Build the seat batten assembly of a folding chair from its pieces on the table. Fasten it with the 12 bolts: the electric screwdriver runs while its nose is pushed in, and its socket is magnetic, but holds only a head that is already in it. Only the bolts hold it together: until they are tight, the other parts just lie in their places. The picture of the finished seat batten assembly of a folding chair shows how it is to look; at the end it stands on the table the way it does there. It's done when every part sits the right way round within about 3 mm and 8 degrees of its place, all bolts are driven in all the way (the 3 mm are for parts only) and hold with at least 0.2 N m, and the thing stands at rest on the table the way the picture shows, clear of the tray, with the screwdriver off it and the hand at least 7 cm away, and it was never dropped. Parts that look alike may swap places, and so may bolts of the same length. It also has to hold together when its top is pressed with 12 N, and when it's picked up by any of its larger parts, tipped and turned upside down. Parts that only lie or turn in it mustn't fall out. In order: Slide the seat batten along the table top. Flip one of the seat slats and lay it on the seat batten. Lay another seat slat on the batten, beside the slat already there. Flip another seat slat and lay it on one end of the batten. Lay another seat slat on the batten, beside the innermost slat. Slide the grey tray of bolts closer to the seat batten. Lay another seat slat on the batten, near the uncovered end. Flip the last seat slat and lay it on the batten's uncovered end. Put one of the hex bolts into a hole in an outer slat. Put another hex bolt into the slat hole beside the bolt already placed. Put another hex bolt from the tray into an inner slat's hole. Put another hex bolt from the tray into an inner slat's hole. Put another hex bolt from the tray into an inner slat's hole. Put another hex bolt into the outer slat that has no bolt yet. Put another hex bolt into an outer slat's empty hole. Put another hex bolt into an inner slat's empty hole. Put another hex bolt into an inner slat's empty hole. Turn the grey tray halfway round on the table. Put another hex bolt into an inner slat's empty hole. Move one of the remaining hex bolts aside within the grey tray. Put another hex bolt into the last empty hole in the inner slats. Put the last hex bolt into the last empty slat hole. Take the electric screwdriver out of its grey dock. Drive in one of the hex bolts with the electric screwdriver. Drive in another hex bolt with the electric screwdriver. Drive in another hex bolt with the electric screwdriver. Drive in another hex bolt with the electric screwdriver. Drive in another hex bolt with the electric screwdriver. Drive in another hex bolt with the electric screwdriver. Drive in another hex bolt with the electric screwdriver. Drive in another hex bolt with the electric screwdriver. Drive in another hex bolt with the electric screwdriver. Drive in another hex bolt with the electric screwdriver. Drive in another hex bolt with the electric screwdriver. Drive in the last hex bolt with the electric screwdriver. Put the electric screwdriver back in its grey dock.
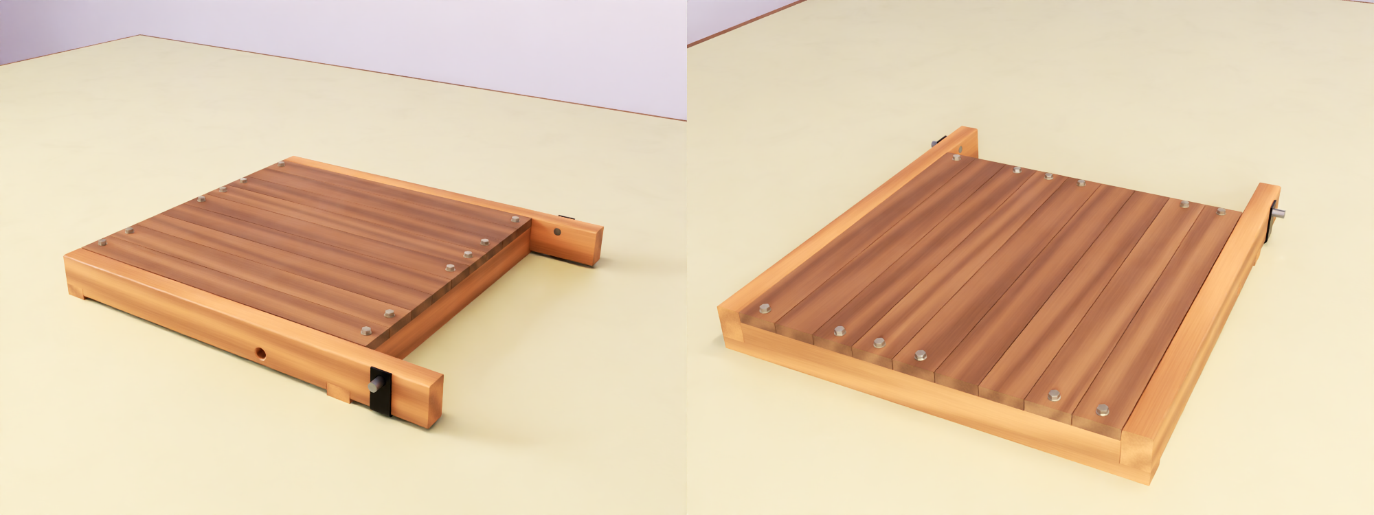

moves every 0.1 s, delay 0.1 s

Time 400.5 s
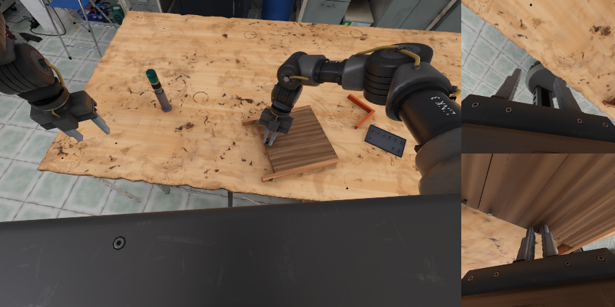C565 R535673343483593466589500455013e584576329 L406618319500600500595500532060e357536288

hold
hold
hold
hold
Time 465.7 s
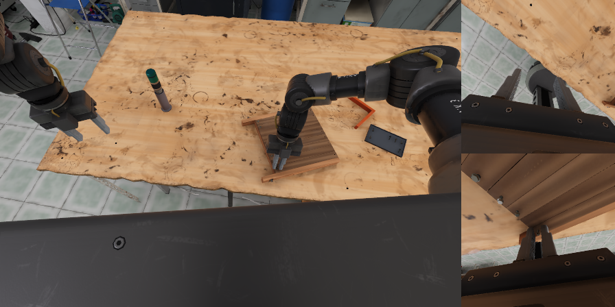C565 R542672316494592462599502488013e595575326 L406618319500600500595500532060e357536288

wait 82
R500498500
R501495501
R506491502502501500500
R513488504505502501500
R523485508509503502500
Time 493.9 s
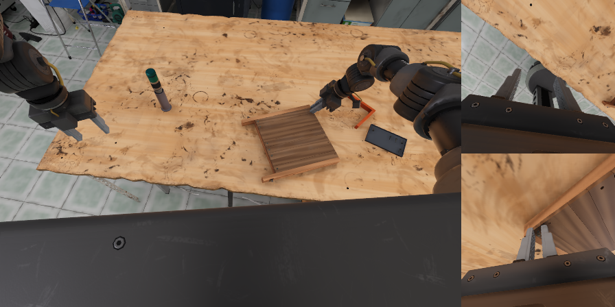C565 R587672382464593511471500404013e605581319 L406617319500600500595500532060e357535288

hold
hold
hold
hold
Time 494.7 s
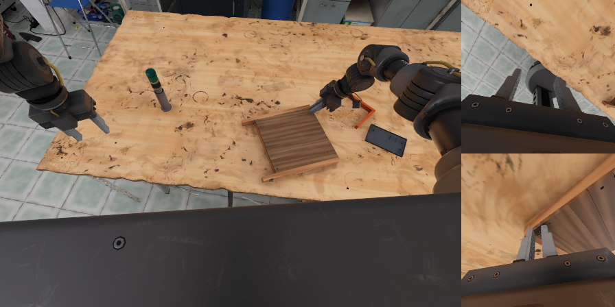C565 R587672382464593511471500404013e605581319 L406617319500600500595500532060e357535288

hold
hold
hold
hold
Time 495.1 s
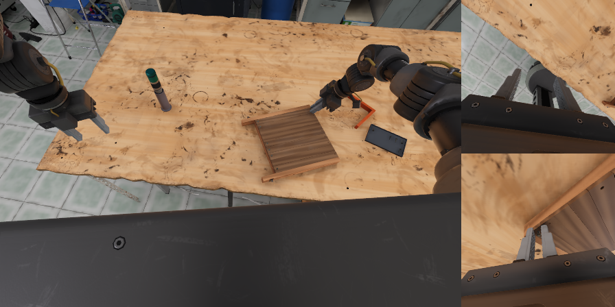C565 R587672382464593511471500404013e605581319 L406617319500600500595500532060e357535288

hold
hold
hold
hold
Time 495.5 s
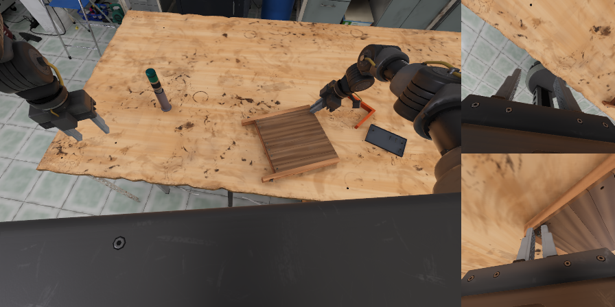C565 R587672382464593511471500404013e605581319 L406617319500600500595500532060e357535288

hold
R500497499
R501493499500499499500
R505489498502497497500
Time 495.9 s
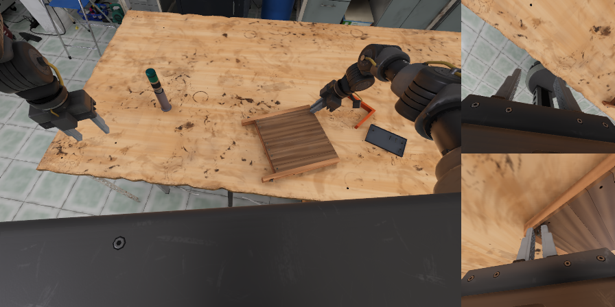C565 R587671382464593511471500404013e606581319 L406617319500600500595500532060e357535288

R510486497505494494500
R518485493508489490500
R525485491511485486500
R531486489514481483500
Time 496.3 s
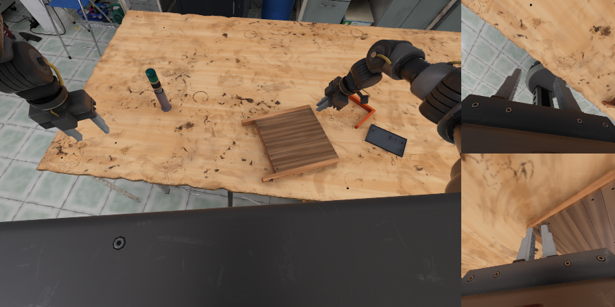C565 R594665380476596517487514402013e619577312 L406617319500600500595500532060e357535288

R533489488515480481500
R535492488515479480500
R536494489515479479500
R537497489515479479500
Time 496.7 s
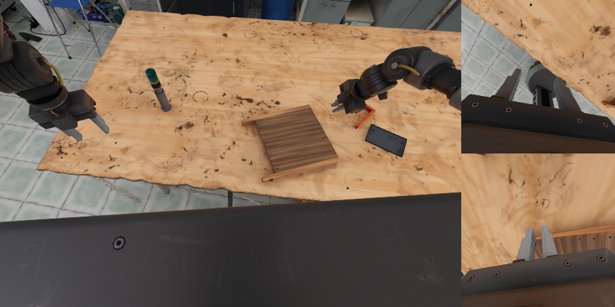C565 R608661375496594533522533408013e633573300 L406617319500600500595500532060e357535288

R537499489515479478500
R539502487513480477500
R540504485511482476500
R544509484509483474500
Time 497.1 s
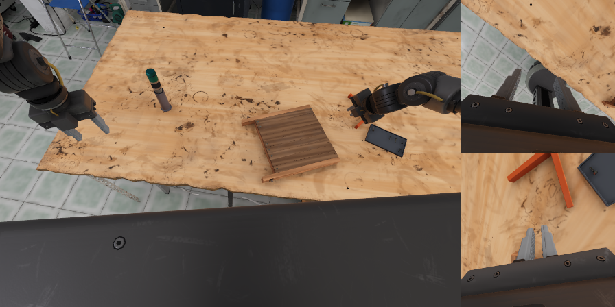C565 R624662370514585551559535427013e643571286 L406617319500600500595500532060e356535288

R545513484507484472507e511501479
R546516484506485472500
R544518485506486474513
R536518487505489478500
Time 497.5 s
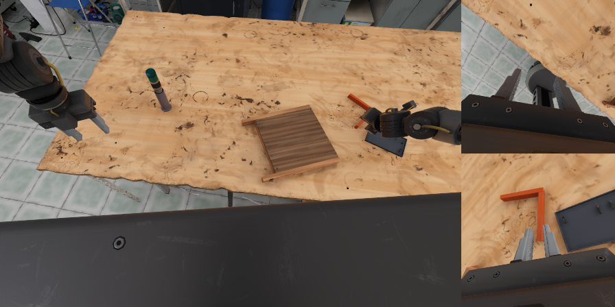C565 R643668363532571563582512445026e646573279 L406617319500600500595500532060e357535288

R525516491504492484500
R514513495503494490500
R507509497502497495500
R503504499501499498500
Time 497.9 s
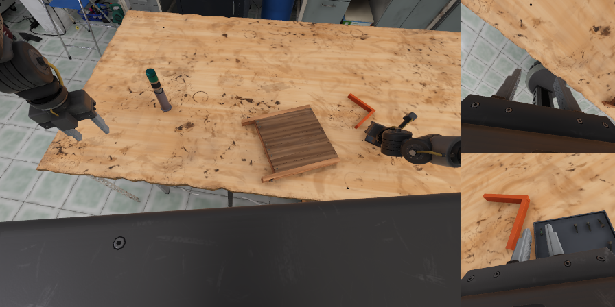C565 R650674360537562569588500452026e645578278 L406617319500600500595500532060e356535288

R500501500500500499505
R500500500500500500500
hold
R500500500500500500497
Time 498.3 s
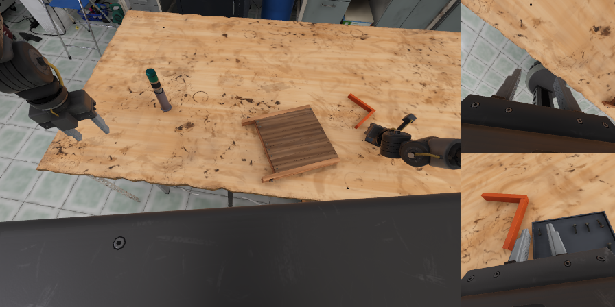C565 R651674360537562569588500453031e645578278 L406617319500600500595500532060e356535288

hold
hold
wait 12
R500500500500500500482
R501501501500499500500
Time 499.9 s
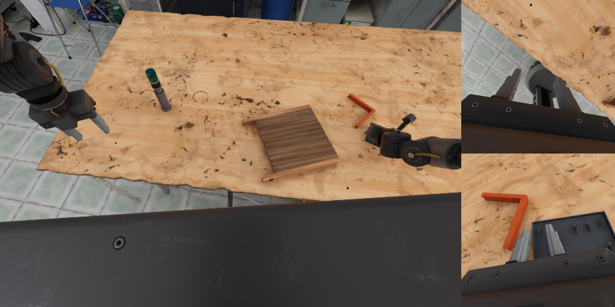C565 R651674360538562569588500453028e645578278 L406617319500600500595500532060e357535288

R502502502500498500500
R502503503500498501500
R502503503500498501500
R501503503500498500500
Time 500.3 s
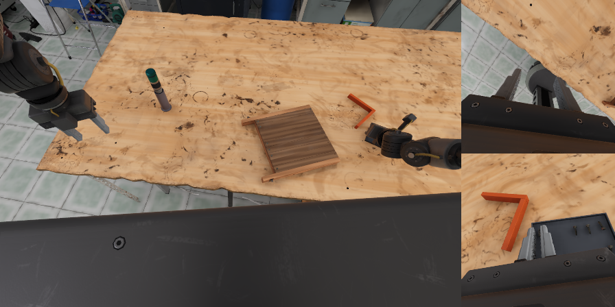C565 R651675361536562570589500454010e645578278 L406617319500600500595500532060e356535288

R501503502
R500504501500499500500
R501504500
R501504499
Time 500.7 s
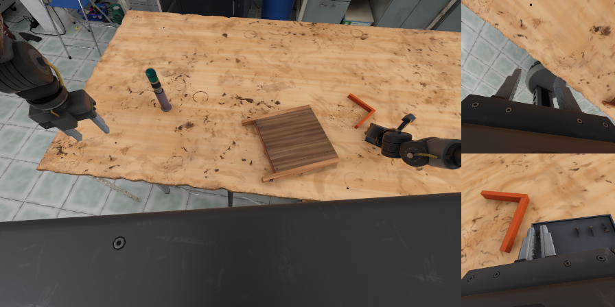C565 R652677362534562571590500456010e644580279 L406617319500600500595500532060e357535288

R501504500
R500504500
R499504500
R500500500
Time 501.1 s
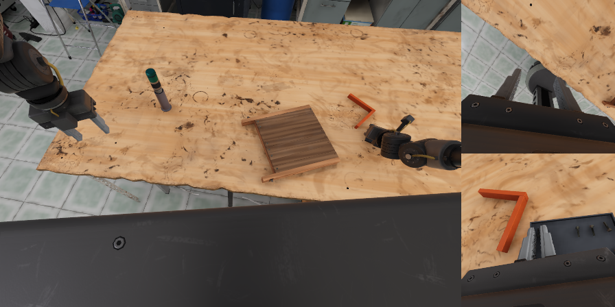C565 R652678362534562571590500456010e643581279 L406617319500600500595500532060e357535288

hold
hold
hold
hold
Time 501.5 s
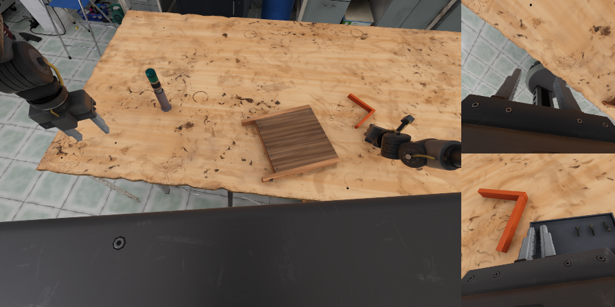C565 R652678362534562571590500456010e643581279 L406617319500600500595500532060e356535288

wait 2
R499499500501498500500
R500499500501495500500
R500499499501493500500
R501498499500492500500
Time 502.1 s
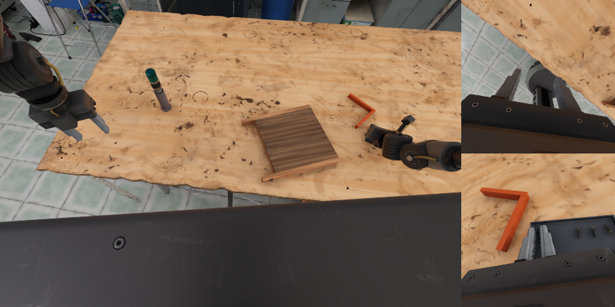C565 R652678362530561573592500462010e644581278 L406617319500600500595500532060e356535288

R501498500500494500500
R501499500
R501502500
R501504499
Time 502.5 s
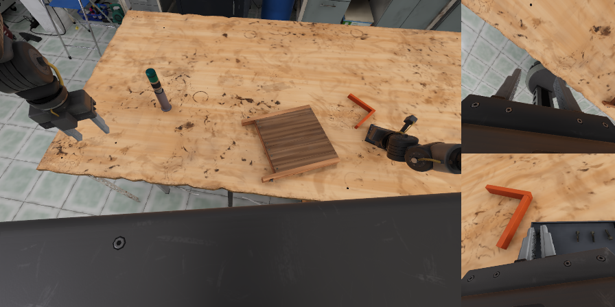C565 R652678362526561575594500467010e644580277 L406617319500600500595500532060e356535288

R500504500
hold
hold
R500500499500500500490
hold
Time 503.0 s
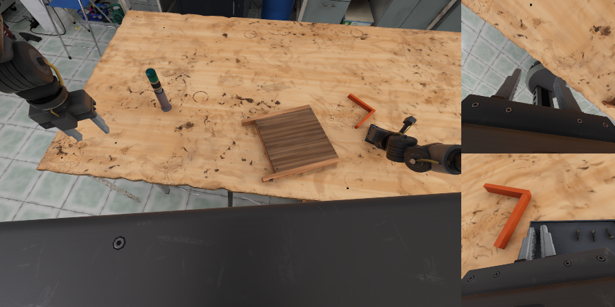C565 R652679362526561575594500467010e644581278 L406617319500600500595500532060e357535288

R501500500
hold
hold
hold
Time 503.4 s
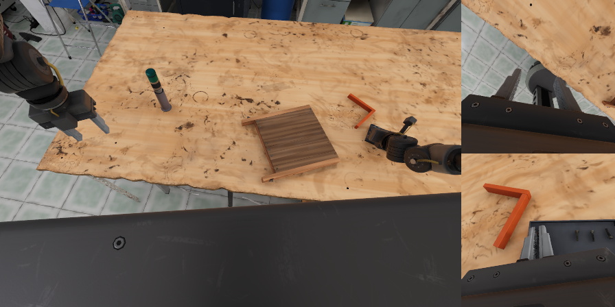C565 R653679362526561575594500467005e644581278 L406617319500600500595500532060e357535288

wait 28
R499499500
R499496500
R496491501499501502500
R489485503497503506500
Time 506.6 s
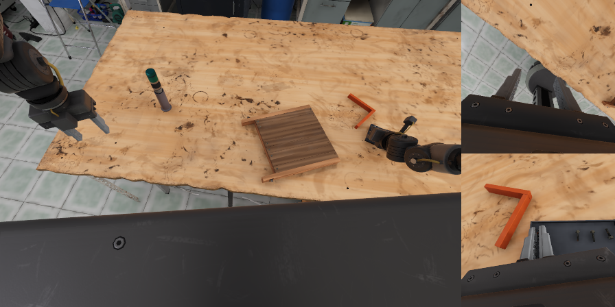C565 R652678362526561574594501467005e644581277 L406617319500600500595500532060e356535288

R479481505494505511500
R469478507491507516500
R460477509488509520500
R454477511486512524500
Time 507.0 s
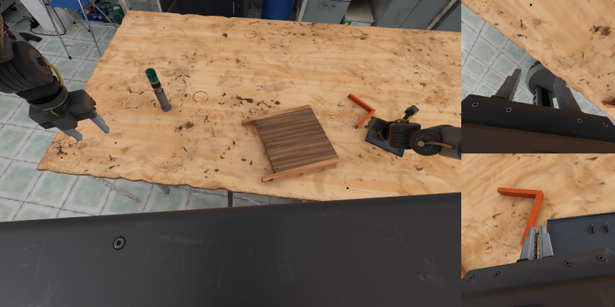C565 R640668365518574564588516456005e647571278 L406617319500600500595500532060e356535288

R452481512485514525500
R450484513485516524500e485492532
R450489512484518521500
R450493511483521517500
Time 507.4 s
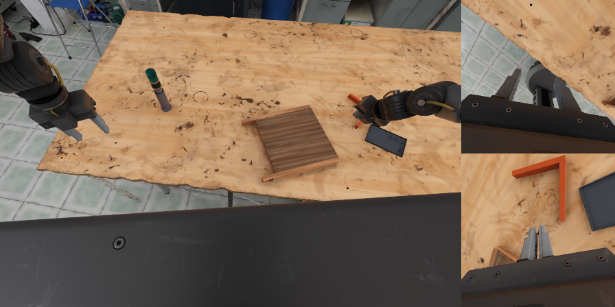C565 R620662370503589545568532434005e642568289 L406617319500600500595500532060e356535288

R451496510482523513500
R453499511481526509500
R455502511481527507500
R457505509482526505500
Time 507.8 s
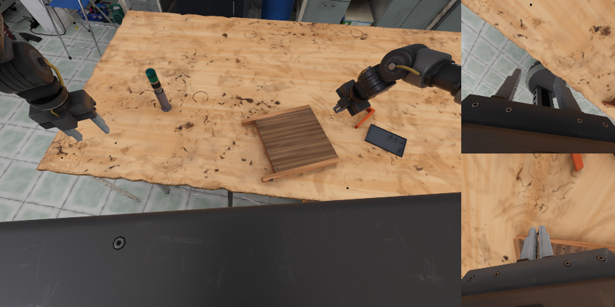C565 R603661374500597524540523411005e631570303 L406617319500600500595501532060e356535288

R460509507483523505500
R468511505487518504500
R477512502491513503500
R488510500495507501500
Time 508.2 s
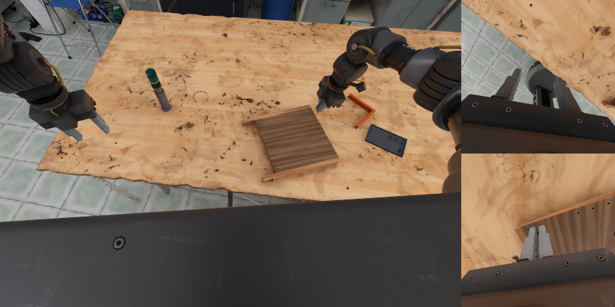C565 R588665376497600502508502400005e607574321 L406617319500600500595500532060e357535288

R494506500498503500500
R498502500
R499501500500500500500
hold
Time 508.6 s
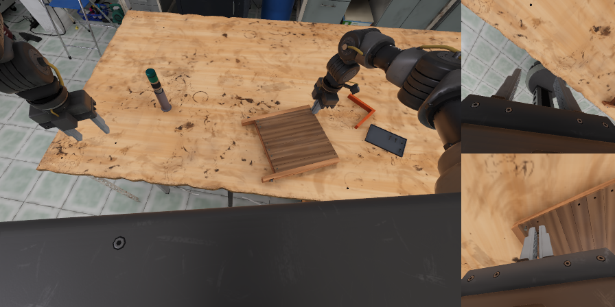C565 R586667376497600500505500400005e603575322 L406617319500600500595500532060e356535288

R500500500
hold
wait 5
R501501500
R503502499
